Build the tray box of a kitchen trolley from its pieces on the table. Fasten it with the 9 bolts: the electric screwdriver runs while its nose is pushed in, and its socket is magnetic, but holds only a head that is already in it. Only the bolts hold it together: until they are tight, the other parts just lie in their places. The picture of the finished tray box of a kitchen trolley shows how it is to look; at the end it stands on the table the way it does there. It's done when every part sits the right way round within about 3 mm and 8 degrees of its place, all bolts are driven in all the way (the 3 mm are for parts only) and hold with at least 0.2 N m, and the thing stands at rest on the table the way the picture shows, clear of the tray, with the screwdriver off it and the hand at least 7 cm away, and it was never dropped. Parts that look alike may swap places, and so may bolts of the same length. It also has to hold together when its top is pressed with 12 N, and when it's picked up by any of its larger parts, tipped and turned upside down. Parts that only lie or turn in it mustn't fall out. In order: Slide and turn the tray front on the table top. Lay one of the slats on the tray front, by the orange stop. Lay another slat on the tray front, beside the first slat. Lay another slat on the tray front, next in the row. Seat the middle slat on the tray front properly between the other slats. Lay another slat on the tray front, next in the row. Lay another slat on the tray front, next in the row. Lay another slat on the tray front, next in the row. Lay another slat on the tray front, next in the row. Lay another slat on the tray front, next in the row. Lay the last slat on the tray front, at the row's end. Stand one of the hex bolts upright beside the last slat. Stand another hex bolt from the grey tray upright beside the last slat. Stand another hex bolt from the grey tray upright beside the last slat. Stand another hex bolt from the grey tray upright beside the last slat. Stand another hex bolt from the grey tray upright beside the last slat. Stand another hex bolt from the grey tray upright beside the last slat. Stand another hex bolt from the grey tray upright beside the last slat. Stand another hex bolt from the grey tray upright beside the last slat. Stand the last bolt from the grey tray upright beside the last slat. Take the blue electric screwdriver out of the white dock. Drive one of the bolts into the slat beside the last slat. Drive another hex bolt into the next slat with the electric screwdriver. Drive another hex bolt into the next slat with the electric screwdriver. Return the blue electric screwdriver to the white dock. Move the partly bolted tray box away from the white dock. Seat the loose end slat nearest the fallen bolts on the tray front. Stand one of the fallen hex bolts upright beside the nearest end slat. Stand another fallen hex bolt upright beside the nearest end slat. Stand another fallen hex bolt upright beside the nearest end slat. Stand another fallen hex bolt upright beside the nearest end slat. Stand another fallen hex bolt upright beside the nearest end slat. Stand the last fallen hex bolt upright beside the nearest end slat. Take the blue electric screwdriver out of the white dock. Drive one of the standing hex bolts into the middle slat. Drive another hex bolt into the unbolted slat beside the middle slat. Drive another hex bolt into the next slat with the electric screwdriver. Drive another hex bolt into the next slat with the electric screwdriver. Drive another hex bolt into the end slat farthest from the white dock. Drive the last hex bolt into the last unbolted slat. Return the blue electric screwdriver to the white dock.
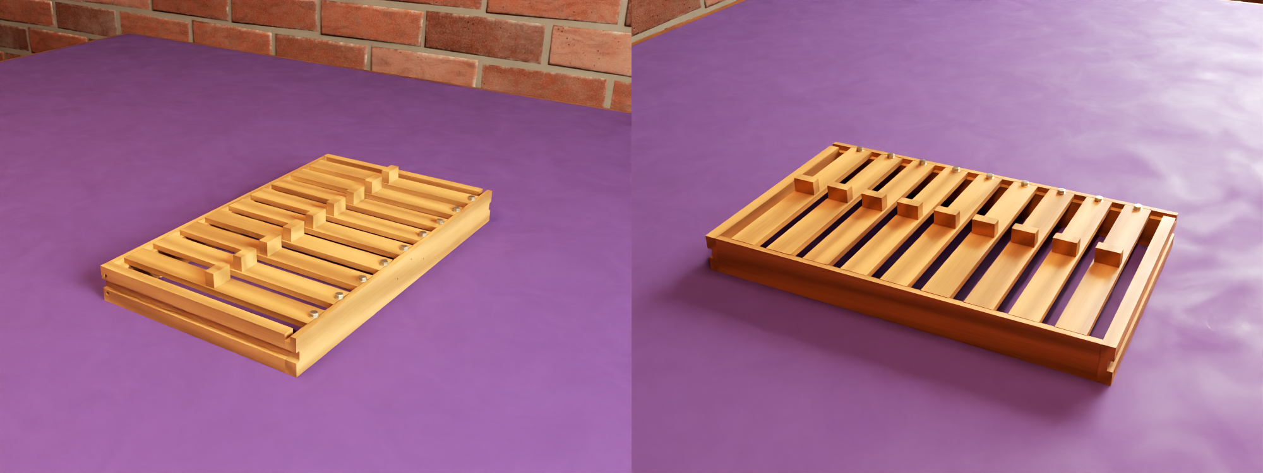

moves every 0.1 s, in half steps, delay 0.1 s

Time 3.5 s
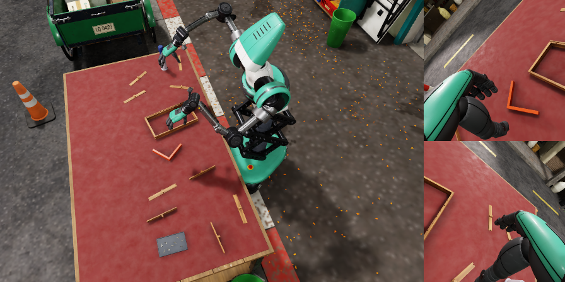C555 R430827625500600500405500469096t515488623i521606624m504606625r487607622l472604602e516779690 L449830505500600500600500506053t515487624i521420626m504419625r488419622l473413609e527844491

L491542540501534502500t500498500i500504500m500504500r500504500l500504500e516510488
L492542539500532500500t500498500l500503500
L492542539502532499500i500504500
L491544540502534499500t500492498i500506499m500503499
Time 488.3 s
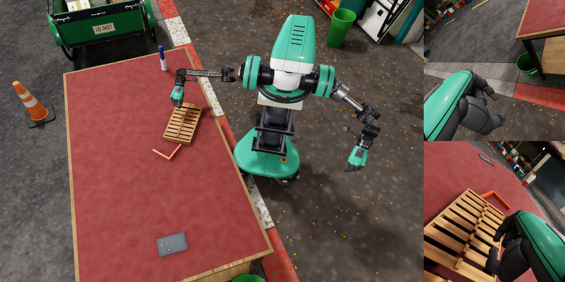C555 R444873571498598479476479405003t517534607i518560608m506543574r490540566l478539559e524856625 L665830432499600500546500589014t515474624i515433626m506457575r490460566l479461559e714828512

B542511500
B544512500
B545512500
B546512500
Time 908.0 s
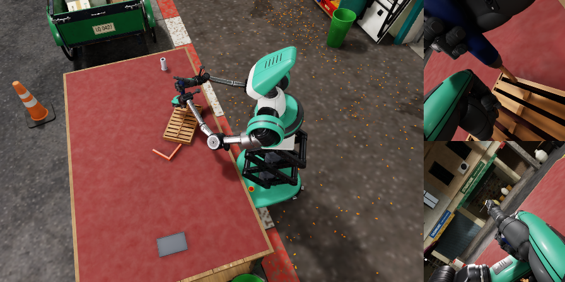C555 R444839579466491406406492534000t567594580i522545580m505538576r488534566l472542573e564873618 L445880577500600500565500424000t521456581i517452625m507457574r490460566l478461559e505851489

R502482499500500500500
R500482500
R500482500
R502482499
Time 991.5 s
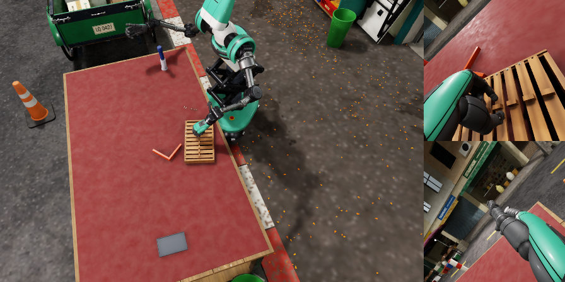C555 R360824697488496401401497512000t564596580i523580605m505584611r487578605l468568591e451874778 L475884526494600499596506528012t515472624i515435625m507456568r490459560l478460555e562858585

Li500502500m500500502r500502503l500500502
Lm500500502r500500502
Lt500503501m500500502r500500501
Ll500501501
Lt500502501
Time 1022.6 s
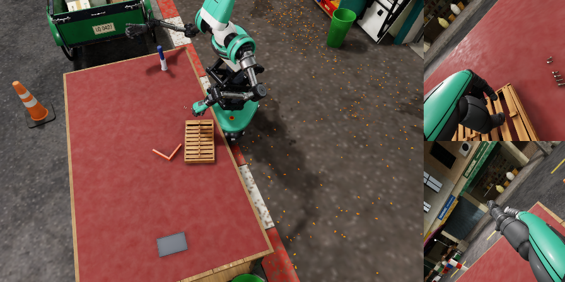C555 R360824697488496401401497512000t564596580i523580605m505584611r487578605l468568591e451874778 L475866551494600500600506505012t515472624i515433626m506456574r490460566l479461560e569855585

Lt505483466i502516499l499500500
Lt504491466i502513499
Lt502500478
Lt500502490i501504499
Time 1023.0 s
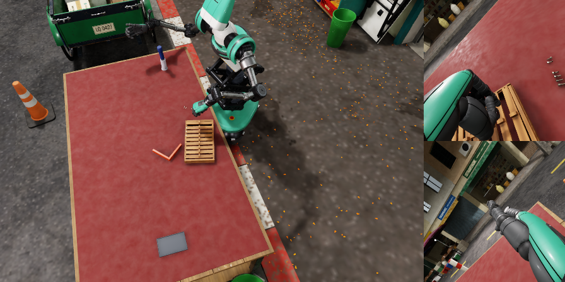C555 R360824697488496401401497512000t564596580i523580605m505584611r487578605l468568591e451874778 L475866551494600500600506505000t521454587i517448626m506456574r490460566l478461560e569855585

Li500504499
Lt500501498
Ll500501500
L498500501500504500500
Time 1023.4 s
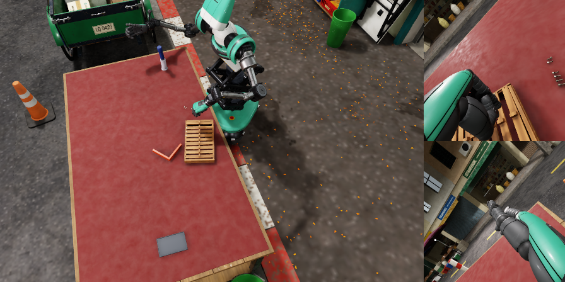C555 R360824697488496401401497512000t564596580i523580605m505584611r487578605l468568591e451874778 L475866551494600500600506505000t521456581i517452625m506456574r490460566l478461560e569855585

L493502500500506500500
L486506499500512500500
L478508499501518497500
L471512498501526497500
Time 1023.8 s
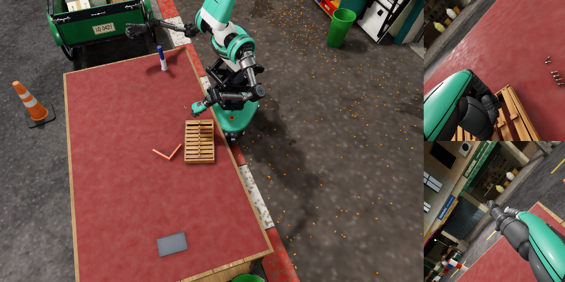C555 R360824697488496401401497512000t564596580i523580605m505584611r487578605l468568591e451874778 L473867551494600501600506498000t521456581i517452625m506456574r490460566l478462560e567855585

L465514495499530498500
L463516496498530497500
L462516499498532497500
L464516498498532497500
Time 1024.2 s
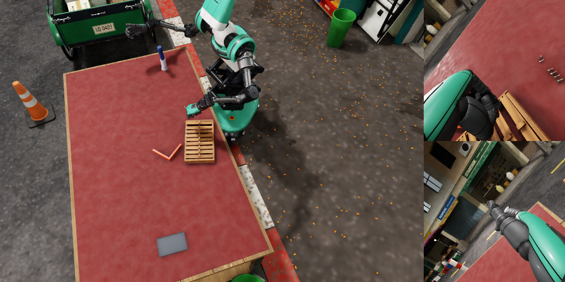C555 R360824697488496401401497512000t564596580i523580605m505584611r487578605l468568591e451874778 L465871550497600501597503476000t521456581i517452625m506456574r490460566l478462560e556855583

L467518498498532497500
L474522499499524498500
L481526499500514500500
L490526499
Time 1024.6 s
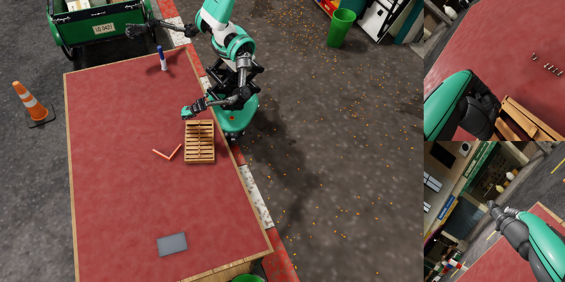C555 R360824697488496401401497512000t564596580i523580605m505584611r487578605l468568591e451874778 L459875550500600501590501457000t521456581i517452625m506456574r490460566l478462560e544854582

L496524500
L500518500
L500512500
hold
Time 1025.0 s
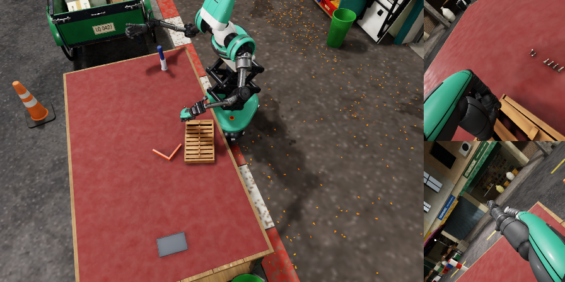C555 R360824697488496401401497512000t564596580i523580605m505584611r487578605l468568591e451874778 L458880550499600501590501456000t521456581i517452625m506456574r490460566l478462560e543855583

hold
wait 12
L500500500
L500504500
L500508500
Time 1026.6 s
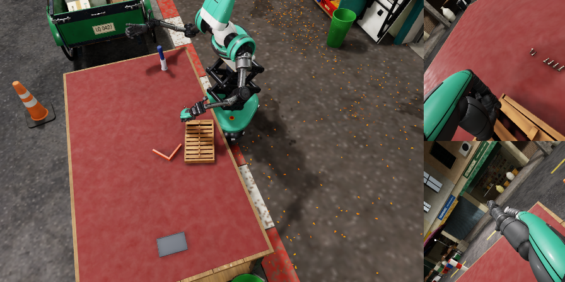C555 R360824697488496401401497512000t564596580i523580605m505584611r487578605l468568591e451874778 L458881550499600501590501456000t521456581i517452625m506456574r490460566l478462560e543856583

L500512500499500498500
L502512499
L502510499
L500506500498500501500
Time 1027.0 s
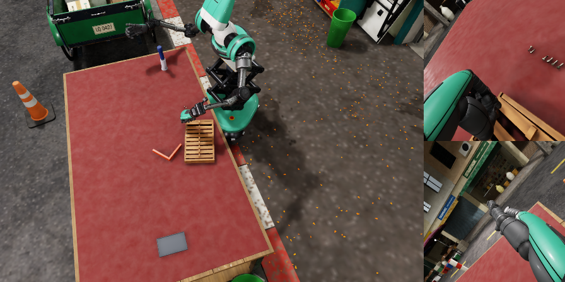C555 R360824697488496401401497512000t564596580i523580605m505584611r487578605l468568591e451874778 L458883550500600500590500456000t521456581i517452625m506456574r490460566l478462560e543856583

hold
L500500500
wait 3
L500500500
L500502500
hold
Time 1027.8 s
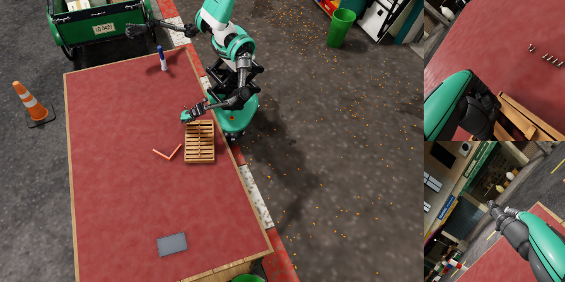C555 R360824697488496401401497512000t564596580i523580605m505584611r487578605l468568591e451874778 L458884550500600500590500456000t521456581i517452625m506456574r490460566l478462560e543857583

L503502501
L503502501
L500502500
L500502500
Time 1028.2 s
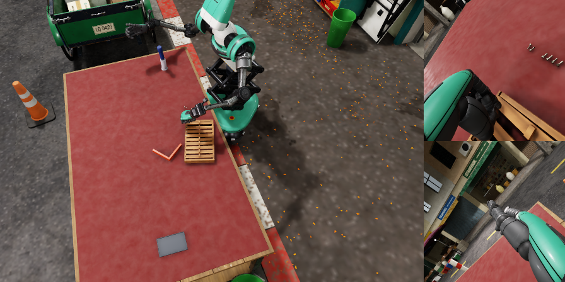C555 R360824697488496401401497512000t564596580i523580605m505584611r487578605l468568591e451874778 L458885550500600500590500456000t521456581i517452624m506456574r490460566l478462560e544857583

L500502500
L500500500
Li500499500
hold
Li500500501
Li499497501
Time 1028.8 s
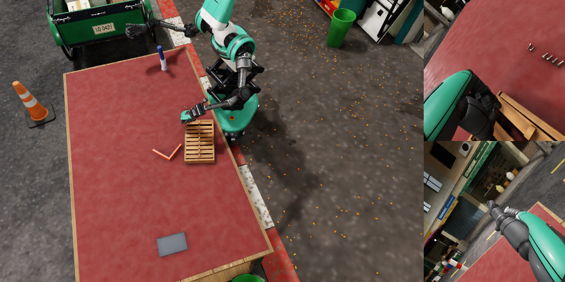C555 R360824697488496401401497512000t564596580i523580605m505584611r487578605l468568591e451874778 L458885550500600500590500456000t521456581i517452624m506456574r490460566l478462560e543857583

Li500499500
hold
hold
Li500498501
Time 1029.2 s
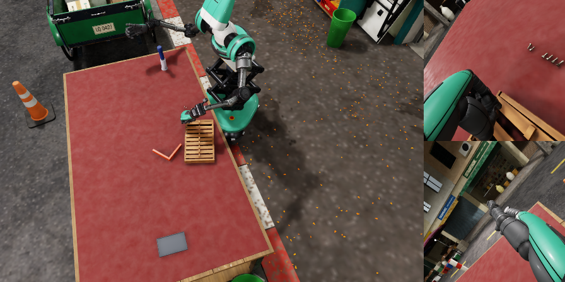C555 R360824697488496401401497512000t564596580i523580605m505584611r487578605l468568591e451874778 L458885550500600500590500456000t521456581i518454624m506456574r490460566l478462560e543857583

Li500498501
hold
hold
Li499498500
hold
hold
Li500498501
Li500498501
L501498497
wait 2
L500500500
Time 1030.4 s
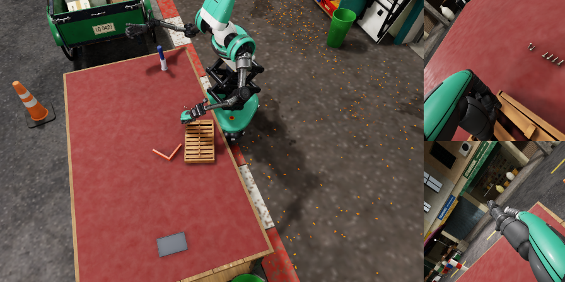C555 R360824697488496401401497512000t564596580i523580605m505584611r487578605l468568591e451874778 L458885549500600500590500456000t521456581i517452624m506456574r490460566l478462560e543857583

hold
hold
Li499500500
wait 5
Li499499500
hold
Li500499500
hold
L502500499i500498501
L501500497i500498501
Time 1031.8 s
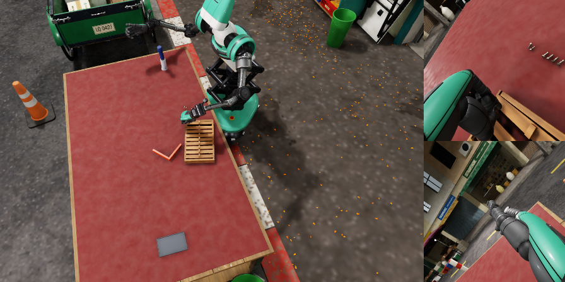C555 R360824697488496401401497512000t564596580i523580605m505584611r487578605l468568591e451874778 L458885549500600500590500456000t521456581i518454624m506456574r490460566l478462560e543857583

hold
hold
hold
Li499498501
hold
hold
hold
hold
Li499497501
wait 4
Li499497501
hold
L501500497
hold
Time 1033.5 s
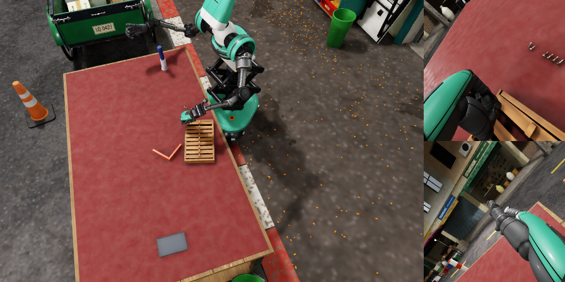C555 R360824697488496401401497512000t564596580i523580605m505584611r487578605l468568591e451874778 L458885549500600500590500456000t521456581i517452625m506456574r490460566l478462560e543857583

hold
hold
Li499499500
hold
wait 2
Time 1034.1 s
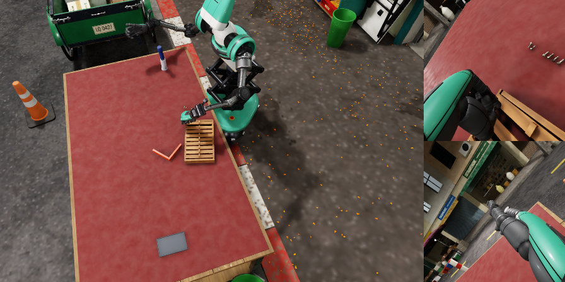C555 R360824697488496401401497512000t564596580i523580605m505584611r487578605l468568591e451874778 L458884549500600500590500456000t521456581i517451625m506456574r490460566l478462560e543857583

Li500502499
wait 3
L500500500i500500501
hold
hold
Li500501500
hold
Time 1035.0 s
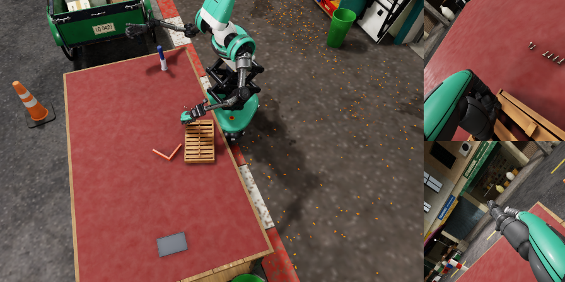C555 R360824697488496401401497512000t564596580i523580605m505584611r487578605l468568591e451874778 L458885548500600500590500456000t521456581i517453624m506456574r490460566l478462560e543857583

L499500498
L501500497i499498500
L501500497
hold
hold
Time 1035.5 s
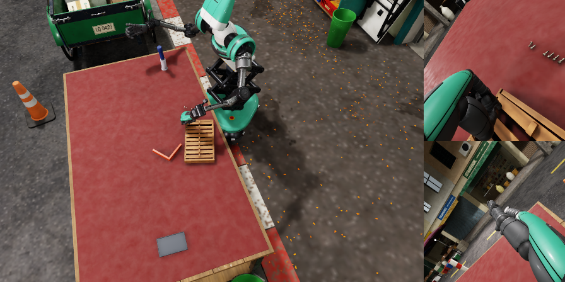C555 R360824697488496401401497512000t564596580i523580605m505584611r487578605l468568591e451874778 L458885548500600500590500456000t521456581i518454624m506456574r490460566l478462560e543856583

hold
hold
Li500498501
hold
hold
Li499498501
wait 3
Li499497501
hold
hold
L499502498
hold
Li499497501
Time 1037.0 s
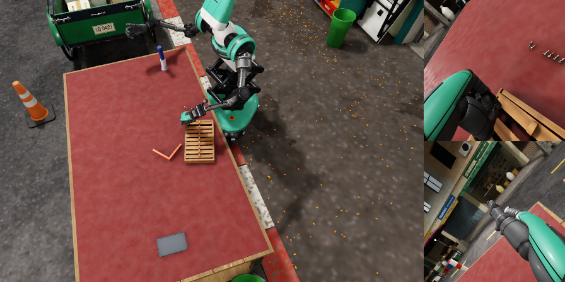C555 R360824697488496401401497512000t564596580i523580605m505584611r487578605l468568591e451874778 L458885548500600500590500456000t521456581i517452624m506456574r490460566l478462560e542856583

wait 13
L501502497
Li499496501
hold
hold
hold
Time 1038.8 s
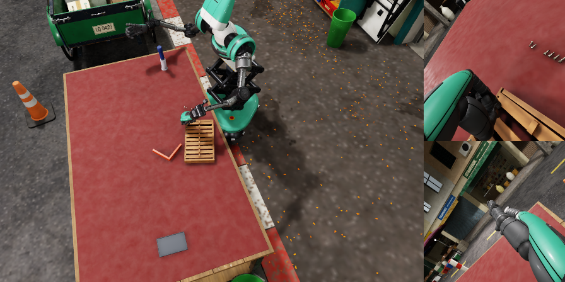C555 R360824697488496401401497512000t564596580i523580605m505584611r487578605l468568591e451874778 L458885548500600500590500456000t521456581i517452625m506456574r490460566l478462560e542856583

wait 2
L500500500
L500498500
L500492500
L500482500
L501468502i500499500
L501450502i500501500
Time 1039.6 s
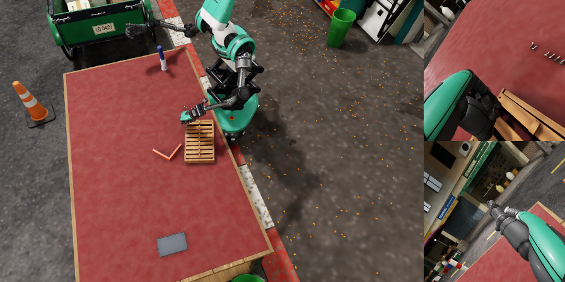C555 R360824697488496401401497512000t564596580i523580605m505584611r487578605l468568591e451874778 L458882548500600500590500456000t521456581i517452625m506456574r490460566l478462560e542856583

L500438500i500499500
L500446500i500499500
L500464500
L500484500i500501500
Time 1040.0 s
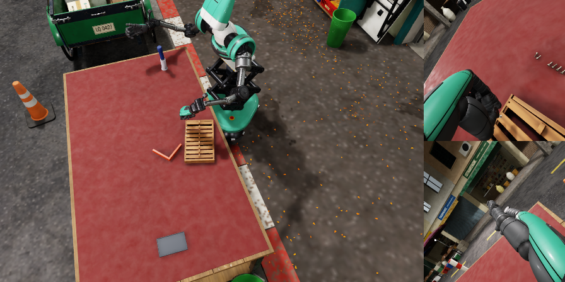C555 R360824697488496401401497512000t564596580i523580605m505584611r487578605l468568591e451874778 L458871548500600499590500456000t521456581i517452624m506456574r490460566l478462560e541852581

L500496500i500502500
Li500501500
Li500499500
hold
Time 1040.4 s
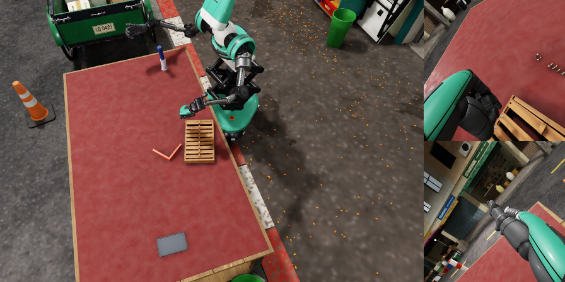C555 R360824697488496401401497512000t564596580i523580605m505584611r487578605l468568591e451874778 L458870548500600500590500456000t521456581i517453624m506456574r490460566l478462560e540851581

hold
Li500498501
Li500498501
hold
hold
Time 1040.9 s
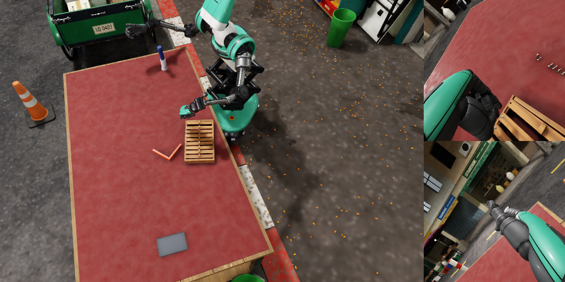C555 R360824697488496401401497512000t564596580i523580605m505584611r487578605l468568591e451874778 L458870548500600500590500456000t521456581i518453624m506456574r490460566l478462560e540851581

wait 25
L506502503
L516506507
L531512514
L546518524
L555524528
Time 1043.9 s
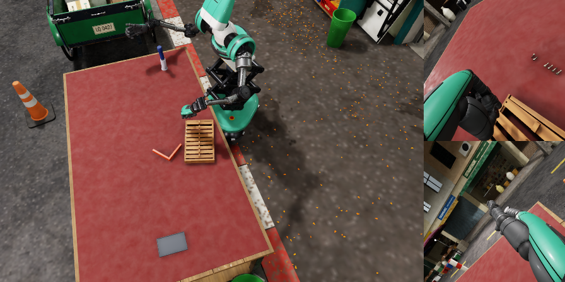C555 R360824697488496401401497512000t564596580i523580605m505584611r487578605l468568591e451874778 L461871549500600499590500456000t521456581i518452624m506456574r490460566l478462560e544853581

L557528527502500499500
L547528521
L531528514
L516526507
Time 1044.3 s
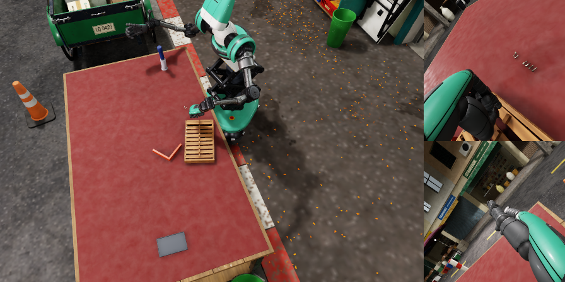C555 R360824697488496401401497512000t564596580i523580605m505584611r487578605l468568591e451874778 L473877555500600499590500456000t521456581i518452624m506456574r490460566l478462560e559856584

L506524503
L502520499
L501516497
L501510497
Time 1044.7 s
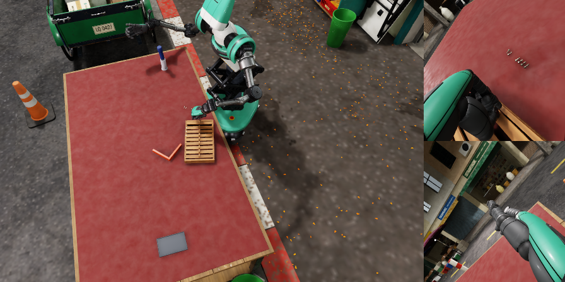C555 R360824697488496401401497512000t564596580i523580605m505584611r487578605l468568591e451874778 L475882556500600500590500456000t521456581i518452624m506456574r490460566l478462560e562858585

L500506496
L500504496
L500500496
hold
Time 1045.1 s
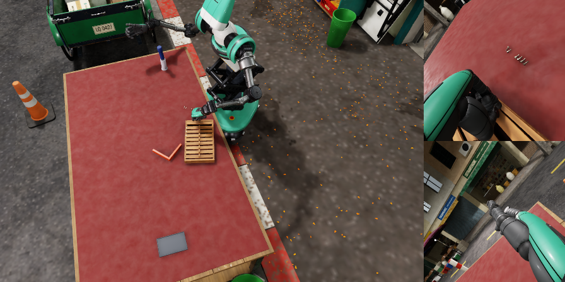C555 R360824697488496401401497512000t564596580i523580605m505584611r487578605l468568591e451874778 L475884555500600500590500456000t521456581i518452624m506456574r490460566l478462560e562858585

hold
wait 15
L501500497
hold
L499500498
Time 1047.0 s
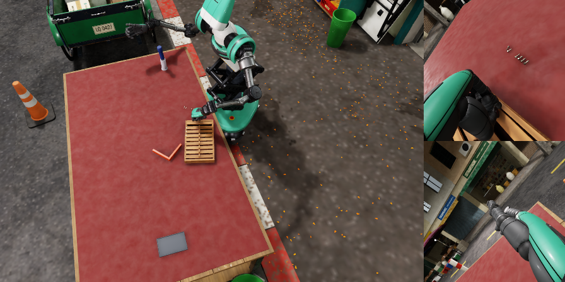C555 R360824697488496401401497512000t564596580i523580605m505584611r487578605l468568591e451874778 L475884554500600500590500456000t521456581i518452624m506456574r490460566l478462560e562858585

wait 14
L502498499
hold
hold
L500500500
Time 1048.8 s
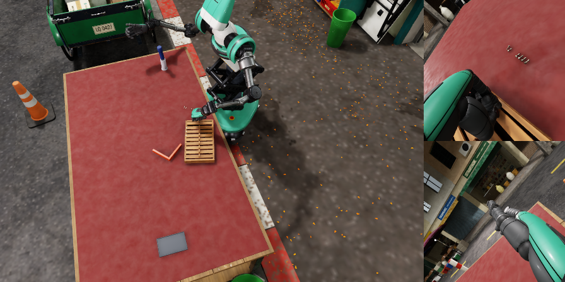C555 R360824697488496401401497512000t564596580i523580605m505584611r487578605l468568591e451874778 L475884554500600500590500456000t521456581i518452624m506456574r490460566l478462560e561858585

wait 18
L500498500
L501496502
L500490504
L500484504
L501474502
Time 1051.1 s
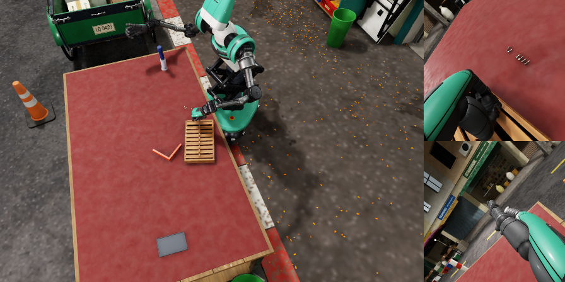C555 R360824697488496401401497512000t564596580i523580605m505584611r487578605l468568591e451874778 L475883554500600500590500456000t521456581i518452624m506456574r490460566l478462560e561858585

L500466500
L500466500
L501476502
L500486500
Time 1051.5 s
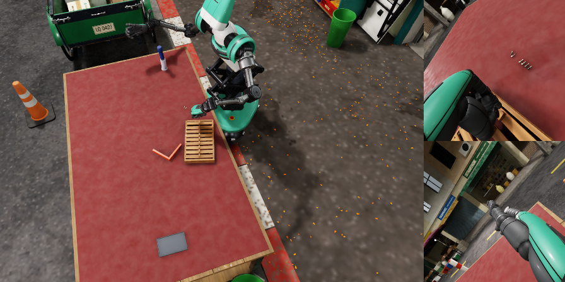C555 R360824697488496401401497512000t564596580i523580605m505584611r487578605l468568591e451874778 L475877555500600500590500456000t521456581i518452624m506456574r490460566l478462560e561856584

hold
hold
hold
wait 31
L504498500
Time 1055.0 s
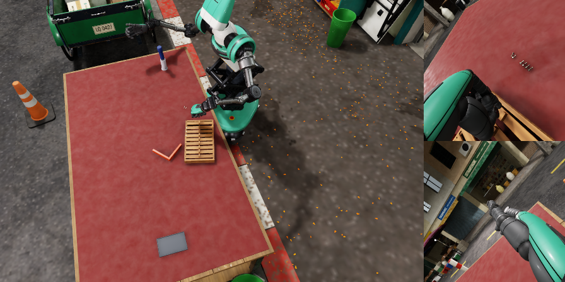C555 R360824697488496401401497512000t564596580i523580605m505584611r487578605l468568591e451874778 L475876554500600500590500456000t521456581i518452624m506456574r490460566l478462560e560855583

L513498495500502500500
L529498486500506500500
L549498474501508502500
L566498466501510502500
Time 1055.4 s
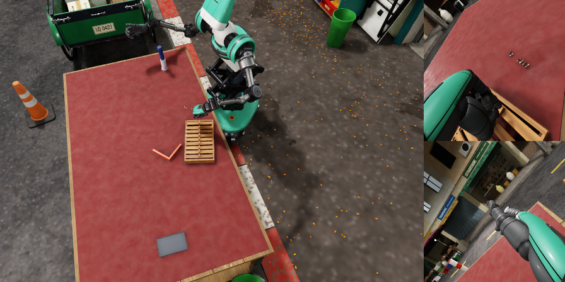C555 R360824697488496401401497512000t564596580i523580605m505584611r487578605l468568591e451874778 L479875552500600500588500453000t521456581i518452624m506456574r490460566l478462560e562855583

L564502467502510499500
L552508474501508497500
L529518486
L512526493
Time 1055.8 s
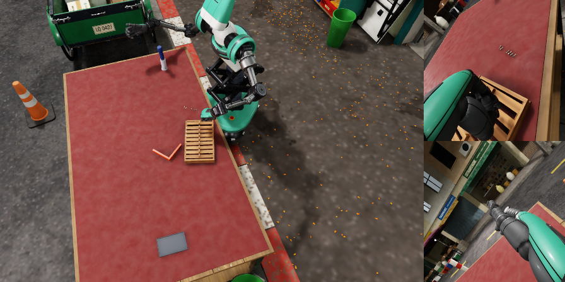C555 R360824697488496401401497512000t564596580i523580605m505584611r487578605l468568591e451874778 L492877546500600501585501448000t521456581i518452624m506456574r490460566l478462560e568852584

L502522496500500500500
L500514500
L500506500
hold
